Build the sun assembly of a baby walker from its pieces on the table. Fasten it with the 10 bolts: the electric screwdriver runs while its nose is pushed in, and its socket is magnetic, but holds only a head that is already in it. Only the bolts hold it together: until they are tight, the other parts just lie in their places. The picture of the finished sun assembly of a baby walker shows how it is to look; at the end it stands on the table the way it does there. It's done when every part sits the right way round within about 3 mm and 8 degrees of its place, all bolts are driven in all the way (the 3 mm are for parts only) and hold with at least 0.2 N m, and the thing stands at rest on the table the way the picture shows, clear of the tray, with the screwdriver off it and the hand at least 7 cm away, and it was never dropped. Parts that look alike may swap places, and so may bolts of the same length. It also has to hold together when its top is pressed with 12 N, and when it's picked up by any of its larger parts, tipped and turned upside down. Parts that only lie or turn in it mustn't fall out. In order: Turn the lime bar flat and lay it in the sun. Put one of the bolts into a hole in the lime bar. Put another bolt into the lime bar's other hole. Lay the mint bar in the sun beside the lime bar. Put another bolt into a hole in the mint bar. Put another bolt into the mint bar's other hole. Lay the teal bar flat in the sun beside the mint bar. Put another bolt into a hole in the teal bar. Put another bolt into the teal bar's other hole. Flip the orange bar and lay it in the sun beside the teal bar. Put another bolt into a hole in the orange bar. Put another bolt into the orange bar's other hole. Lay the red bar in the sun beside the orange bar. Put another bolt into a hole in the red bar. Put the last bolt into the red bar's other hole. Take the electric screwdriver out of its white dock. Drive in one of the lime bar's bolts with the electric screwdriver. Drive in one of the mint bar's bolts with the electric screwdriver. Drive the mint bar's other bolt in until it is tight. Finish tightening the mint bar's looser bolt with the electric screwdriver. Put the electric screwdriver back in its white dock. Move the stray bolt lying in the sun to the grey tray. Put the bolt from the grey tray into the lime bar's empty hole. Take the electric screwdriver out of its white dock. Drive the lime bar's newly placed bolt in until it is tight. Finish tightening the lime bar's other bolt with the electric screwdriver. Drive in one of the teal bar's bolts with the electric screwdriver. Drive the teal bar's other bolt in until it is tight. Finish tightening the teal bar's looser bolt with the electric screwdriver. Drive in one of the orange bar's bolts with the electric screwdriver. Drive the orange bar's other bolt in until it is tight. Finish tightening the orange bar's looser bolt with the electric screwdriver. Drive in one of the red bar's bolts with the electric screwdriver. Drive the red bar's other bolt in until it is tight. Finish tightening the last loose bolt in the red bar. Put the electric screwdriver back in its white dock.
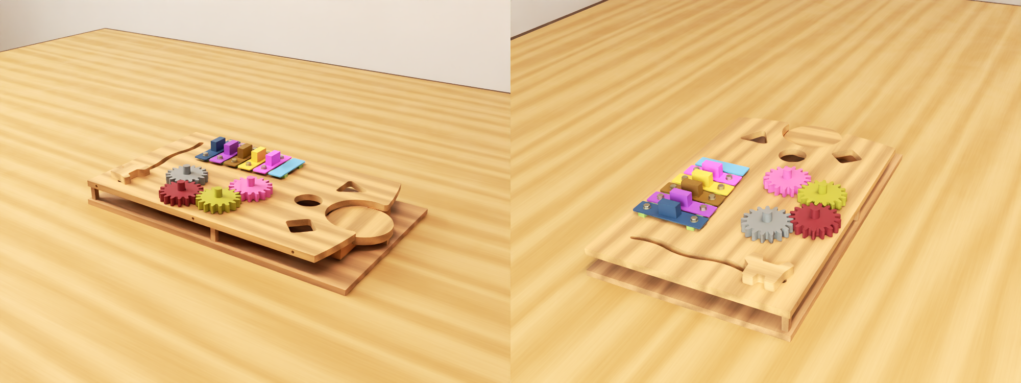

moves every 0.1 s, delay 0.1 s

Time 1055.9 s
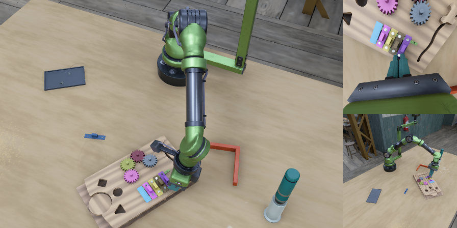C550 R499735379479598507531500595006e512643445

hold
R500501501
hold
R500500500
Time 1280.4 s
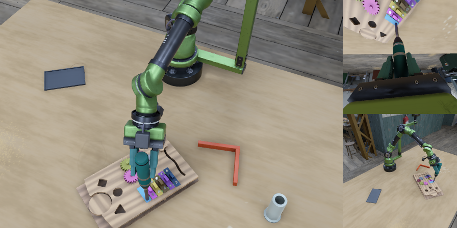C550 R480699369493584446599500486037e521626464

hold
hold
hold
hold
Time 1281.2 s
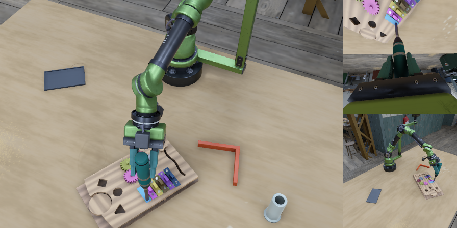C550 R480699369493584446599500486037e521626464

hold
hold
hold
hold
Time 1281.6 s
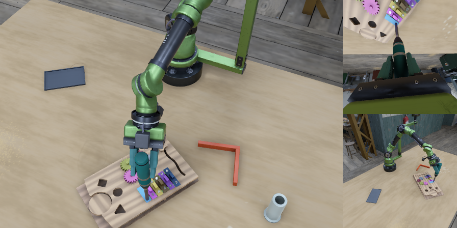C550 R480699369493584446599500486037e521626464

hold
hold
hold
hold
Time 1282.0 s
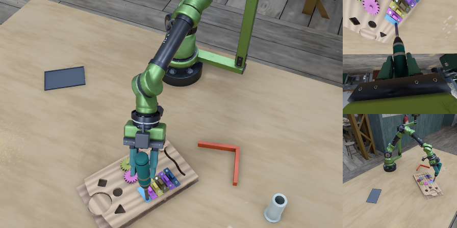C550 R480699369493584446599500486037e521626464

hold
hold
hold
hold
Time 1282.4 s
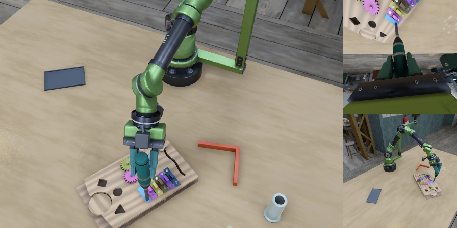C550 R480699369493584446599500486037e521626464

hold
hold
hold
hold
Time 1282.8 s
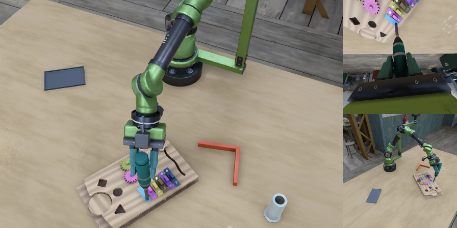C550 R480699369493584446599500486037e521626464

hold
hold
hold
hold
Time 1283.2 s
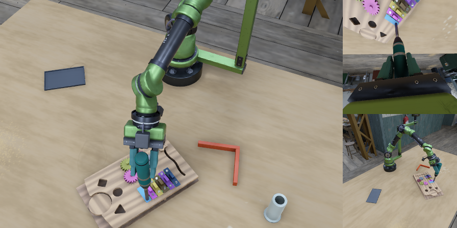C550 R480699369493584446599500486037e521626464

hold
hold
hold
hold
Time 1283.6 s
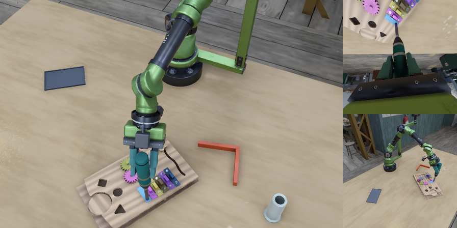C550 R480699369493584446599500486037e521626464

hold
hold
hold
R500497500
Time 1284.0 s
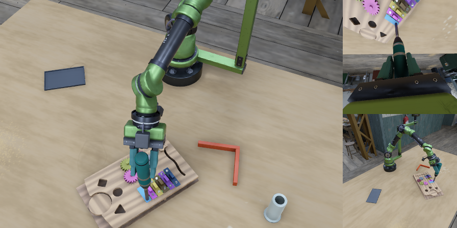C550 R480699369493584446599500486037e521626464

R500491500
R502487501499502500500
R507491506499506501500
R510497510499508501500e511495513
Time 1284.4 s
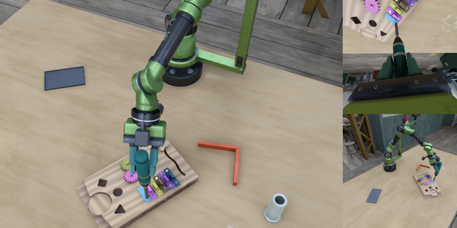C550 R480696369492584446599500485037e522626465

R508500508499508500500
R504501505499506500500
R502502502
R501503501500502500500
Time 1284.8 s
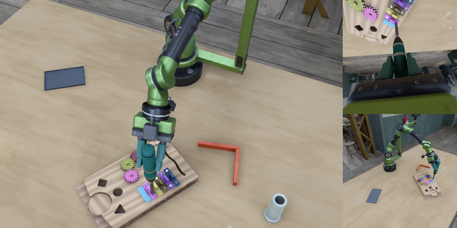C550 R483696372485583446597500474037e527625469

hold
R500501500
R500501500
R500501501499497500500
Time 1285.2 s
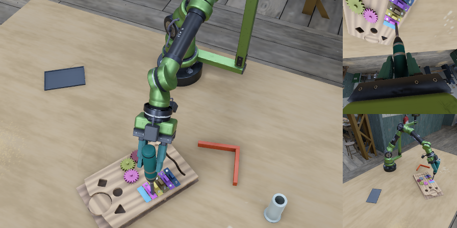C550 R483698372484583447596500472037e527625468

R500501502499490499500
R499500503498484499500
R498500504497482499500
R498500504497482499500
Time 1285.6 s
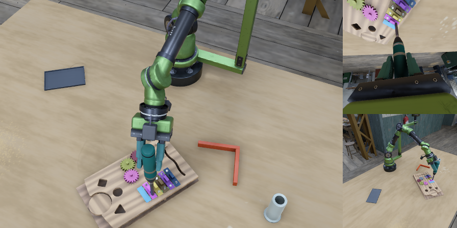C550 R483698373493582443599499486037e522623470

R499500504497482499500
R499500504497482499500
R499500503497482500500
R500500503497482500500
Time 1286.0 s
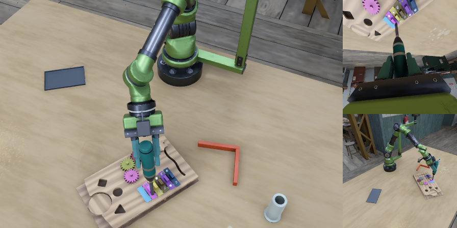C550 R483698375510579439599497513037e512621472

R500500502498482501500
R500500500499482501500
R499500500499482502500
R500500500498482502500
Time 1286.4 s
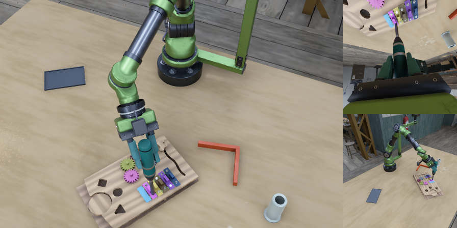C550 R483698375527577442591499541037e507622468

R500499501499483502500
R500499501499483502500
R500499500499483502500
R500499500499485502500
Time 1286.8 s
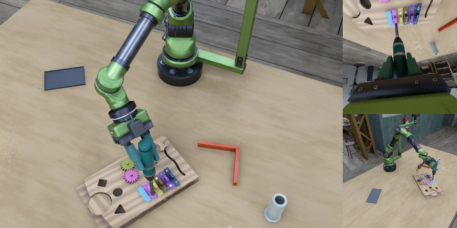C550 R483698376540577450577503564037e502625464

R500500500500492501500
R500500499
R501500497502500502500
R502499496503503502500
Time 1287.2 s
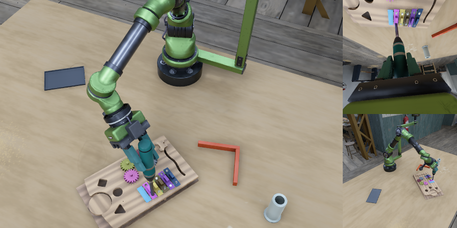C550 R483698375545577455567504574037e499627461

R502499496503509502500
R502498496504514502500
R502498496504515502500
R502498496503515501500
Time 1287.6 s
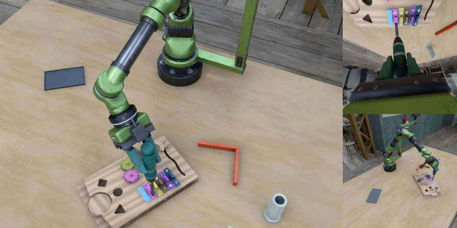C550 R484698373538581455575502566037e503627462

R501498497502515501500
R500498498501516500500
R500499499500516500500
R500499499500515500500
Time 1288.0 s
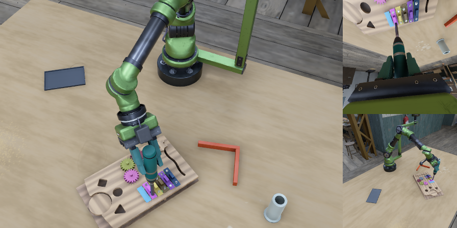C550 R485698372525583450589500546037e508625464

R499499499500516500500
R499499500500516500500
R499499500500516500500
R499499500500516500500
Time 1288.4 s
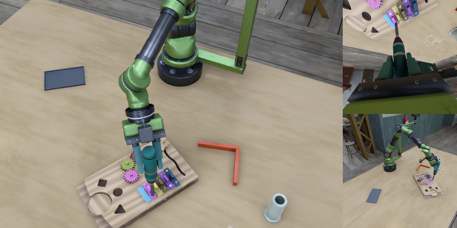C550 R484698372514583446597501526037e513623467

R500499500500515500500
R500499500500515500500
R499499500500516500500
R499499500500514500500
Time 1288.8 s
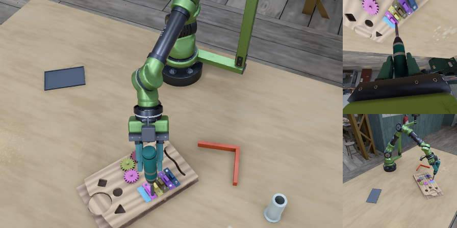C550 R484698372499583445600501499037e519623468

R500500500
hold
R499500500
hold
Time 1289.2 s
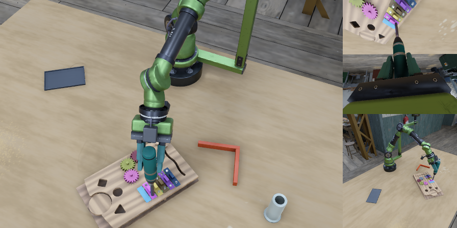C550 R484698372492583445599501486037e523624468

R500501500
hold
hold
hold
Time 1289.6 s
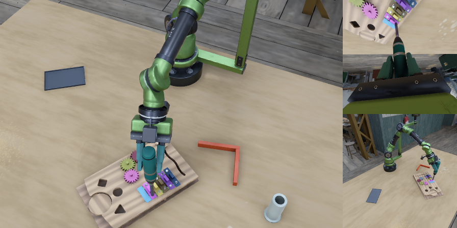C550 R484698372492583445599500486037e522624468

hold
hold
hold
hold
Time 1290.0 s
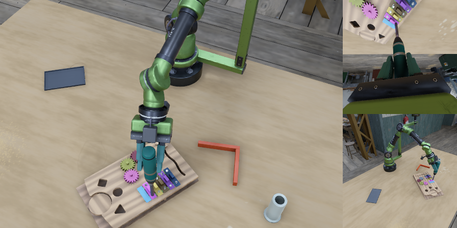C550 R484698372492583445599500486037e522624468

hold
hold
hold
hold
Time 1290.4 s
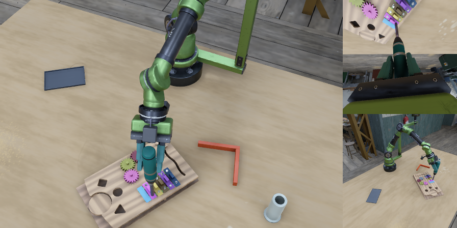C550 R484698372492583445599500486037e522624468

hold
hold
hold
hold
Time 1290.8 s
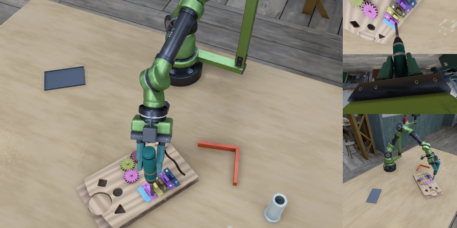C550 R484698372492583445599500486037e522624468

hold
hold
hold
hold
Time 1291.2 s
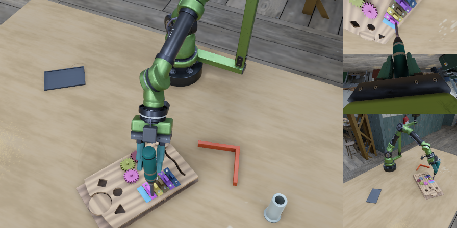C550 R484698372492583445599500486037e522624468

hold
hold
hold
hold
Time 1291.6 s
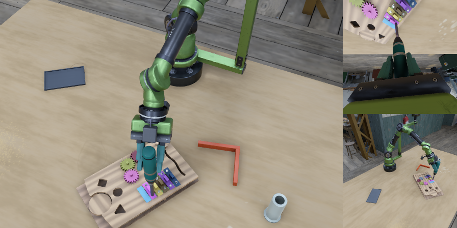C550 R484698372492583445599500486037e522624468

hold
hold
hold
hold
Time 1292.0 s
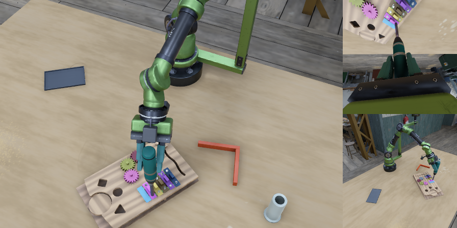C550 R484698372492583445599500486037e522624468

hold
hold
hold
hold
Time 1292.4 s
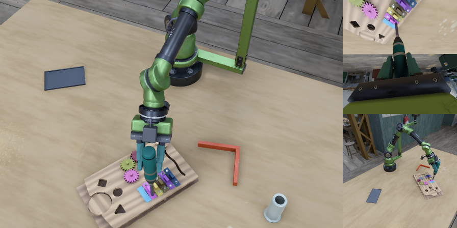C550 R484698372492583445599500486037e522624468

hold
hold
hold
hold
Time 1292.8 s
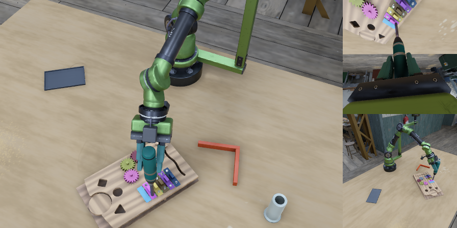C550 R484698372492583445599500486037e522624468

hold
hold
hold
hold
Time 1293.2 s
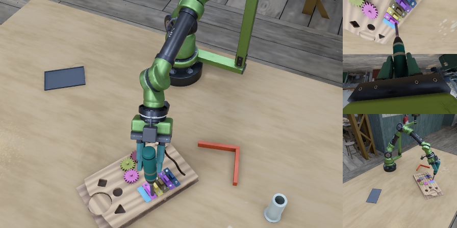C550 R484698372492583445599500486037e522624468

hold
hold
hold
hold
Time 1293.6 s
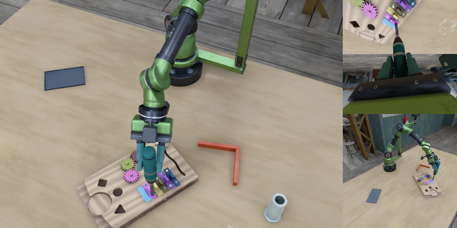C550 R484698372492583445599500486037e522624468

R501501500
R502501500
R501501502
R500501503
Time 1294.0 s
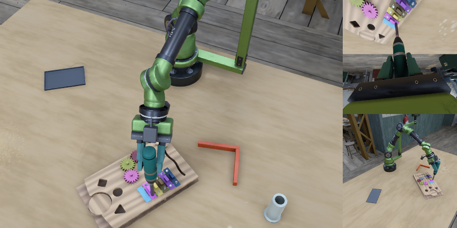C550 R484698372492583445599501486037e523624468

R499501500
R499501498
R501501499
R503501501
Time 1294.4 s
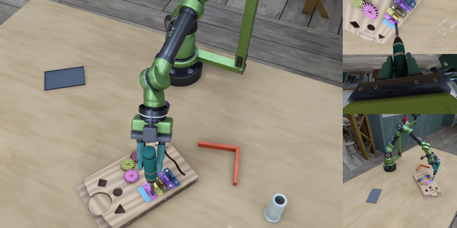C550 R484698372492583445599500486037e522624468

R501501502
R498501501
R498501499
R499500497
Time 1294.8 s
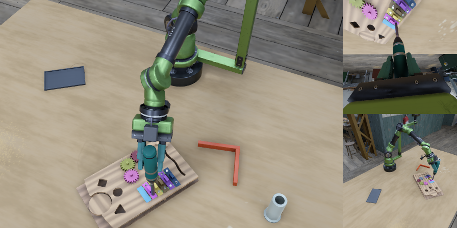C550 R484698372492583445599500486037e522623469

R501500499
R501500501
R500501501
R499501500
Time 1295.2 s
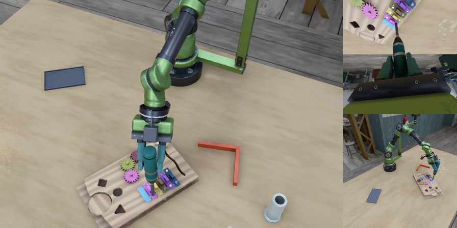C550 R484698372492583445599501486037e523624469

R499501499
hold
hold
hold
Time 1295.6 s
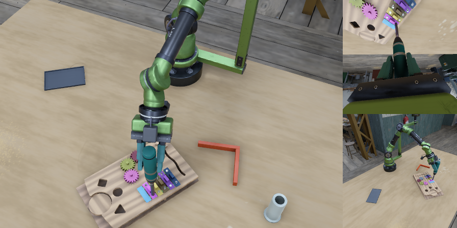C550 R484698372492583445599500486037e523624468

hold
hold
hold
hold
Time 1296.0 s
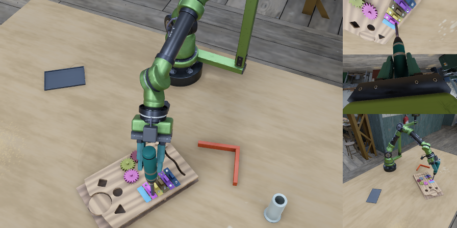C550 R484698372492583445599500486037e523624468

hold
hold
hold
hold
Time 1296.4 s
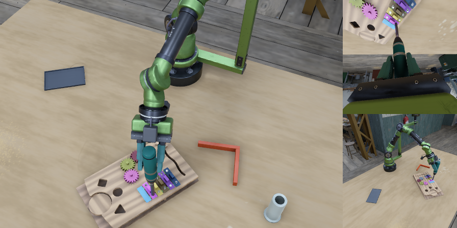C550 R484698372492583445599500486037e523624468

hold
hold
hold
hold
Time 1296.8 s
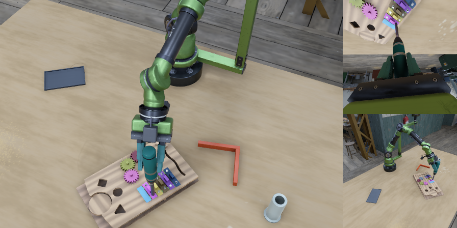C550 R484698372492583445599500486037e523624468

hold
hold
hold
hold
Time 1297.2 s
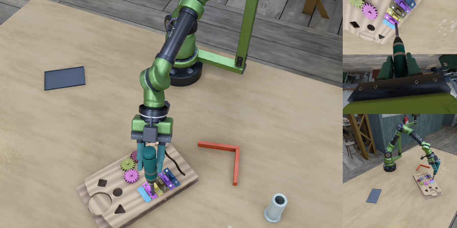C550 R484698372492583445599500486037e523624468

hold
hold
hold
hold
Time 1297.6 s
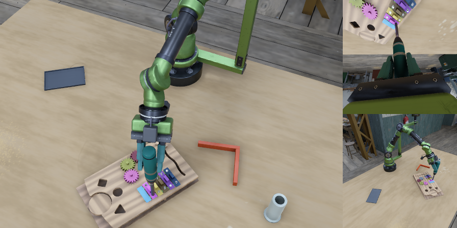C550 R484698372492583445599500486037e523624468

hold
hold
hold
hold
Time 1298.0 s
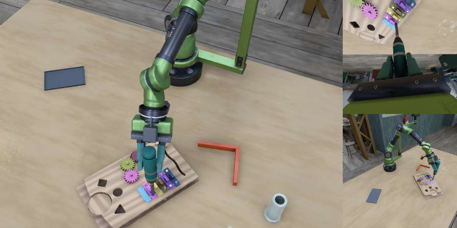C550 R484698372492583445599500486037e523624468

hold
hold
hold
hold
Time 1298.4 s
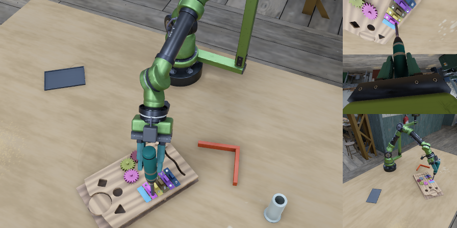C550 R484698372492583445599500486037e523624468

hold
hold
hold
hold
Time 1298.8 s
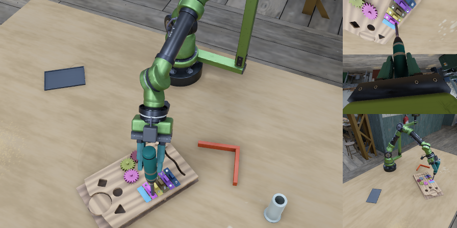C550 R484698372492583445599500486037e523624468

hold
hold
hold
hold
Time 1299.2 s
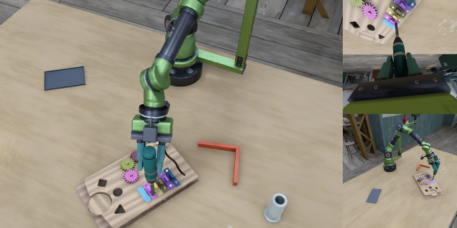C550 R484698372492583445599500486037e523624468

hold
hold
hold
hold
